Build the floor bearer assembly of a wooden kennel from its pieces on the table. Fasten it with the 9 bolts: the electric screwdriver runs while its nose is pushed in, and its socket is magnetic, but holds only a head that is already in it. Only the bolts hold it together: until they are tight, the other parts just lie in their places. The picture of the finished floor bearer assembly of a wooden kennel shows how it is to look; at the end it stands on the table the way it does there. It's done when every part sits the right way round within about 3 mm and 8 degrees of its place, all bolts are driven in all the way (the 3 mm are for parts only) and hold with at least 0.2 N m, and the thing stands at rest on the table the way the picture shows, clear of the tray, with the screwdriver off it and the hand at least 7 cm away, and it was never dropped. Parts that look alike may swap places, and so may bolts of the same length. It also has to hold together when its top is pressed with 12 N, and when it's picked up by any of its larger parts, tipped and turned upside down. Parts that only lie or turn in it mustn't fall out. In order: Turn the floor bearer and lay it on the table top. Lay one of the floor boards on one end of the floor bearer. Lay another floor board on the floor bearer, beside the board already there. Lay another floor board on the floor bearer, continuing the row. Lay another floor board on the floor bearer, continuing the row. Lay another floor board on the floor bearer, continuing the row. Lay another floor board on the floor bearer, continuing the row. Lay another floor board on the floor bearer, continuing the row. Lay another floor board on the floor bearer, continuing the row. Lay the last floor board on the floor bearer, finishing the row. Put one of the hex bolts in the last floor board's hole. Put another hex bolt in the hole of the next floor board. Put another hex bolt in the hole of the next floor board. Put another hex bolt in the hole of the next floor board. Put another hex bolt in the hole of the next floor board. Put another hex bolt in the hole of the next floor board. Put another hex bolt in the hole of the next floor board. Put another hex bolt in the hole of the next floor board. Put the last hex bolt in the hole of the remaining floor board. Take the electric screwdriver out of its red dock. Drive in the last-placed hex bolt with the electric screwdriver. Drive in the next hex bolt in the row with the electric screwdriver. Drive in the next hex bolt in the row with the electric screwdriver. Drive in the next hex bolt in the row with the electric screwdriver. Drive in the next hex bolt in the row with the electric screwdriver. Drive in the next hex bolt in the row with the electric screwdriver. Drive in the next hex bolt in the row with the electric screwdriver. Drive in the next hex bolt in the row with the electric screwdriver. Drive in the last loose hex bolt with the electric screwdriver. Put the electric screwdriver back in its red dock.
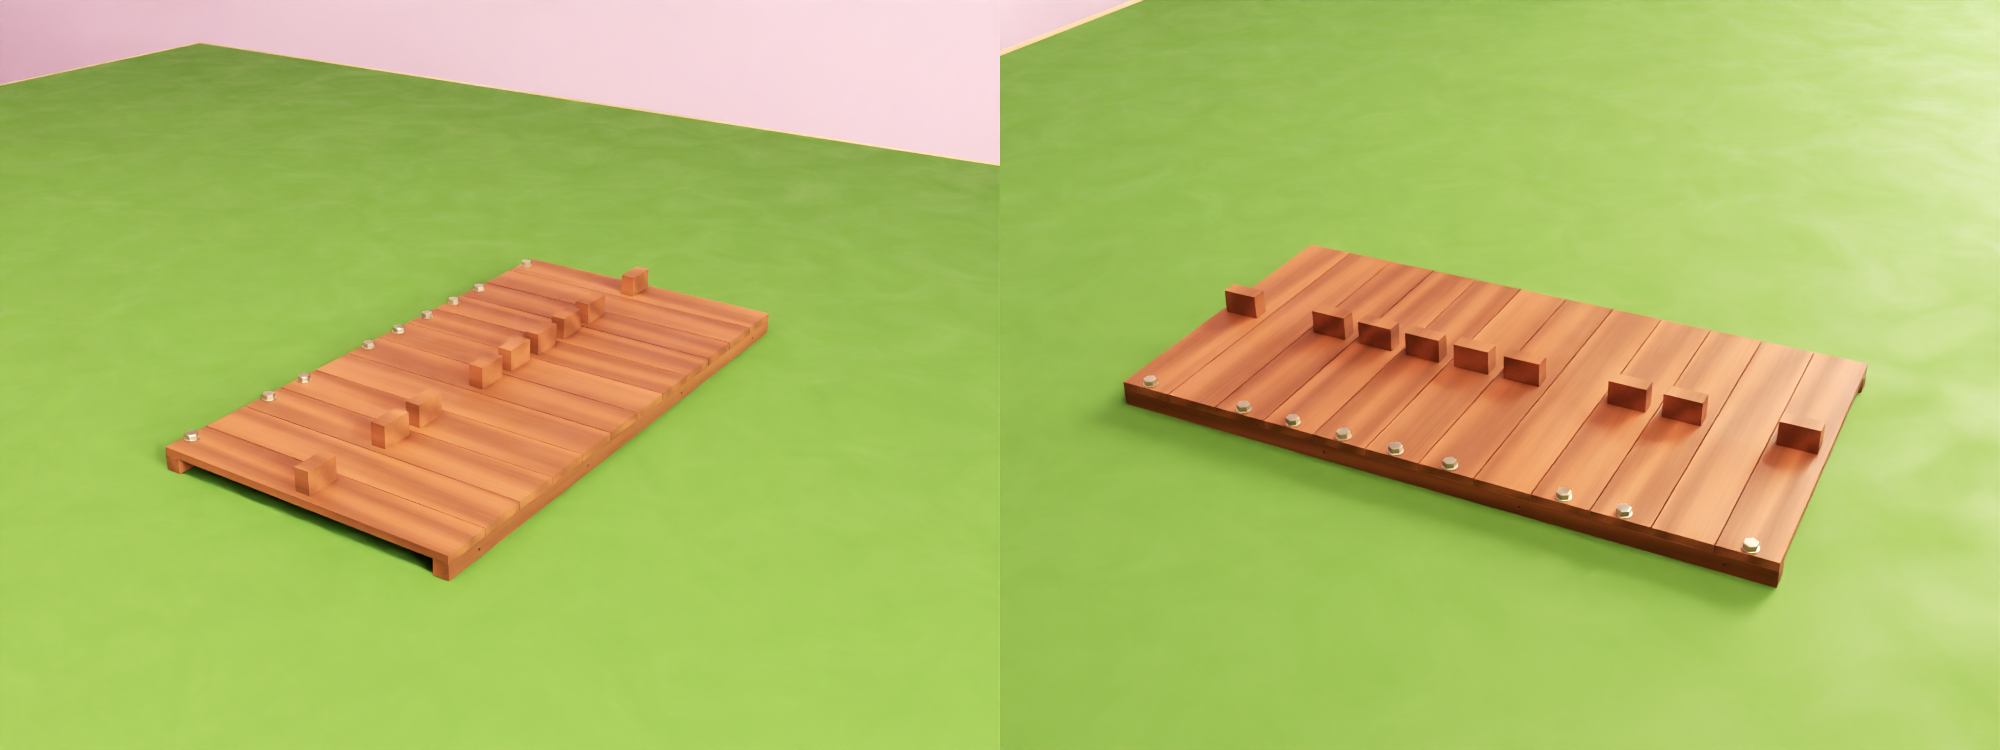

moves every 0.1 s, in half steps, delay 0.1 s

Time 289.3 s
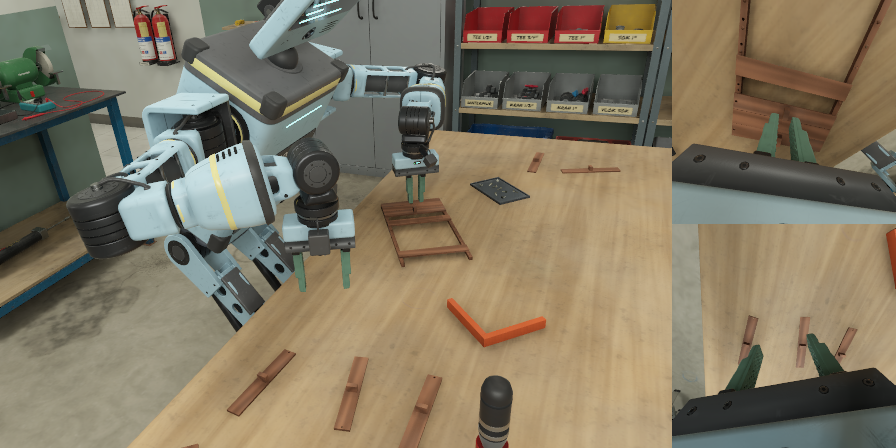C528 R483629442500600500600500497055e409584434 L542654577500600500400500492017e561598651

R437514415500550500486 L548430552500476500500
R437518415500550500500 L557438561500472500500
R437520415498550501491 L560442562500470500500e471464566
R437524415498548501500 L561448563500468500500
R438526417500548500495e467506514 L561452563501468502500
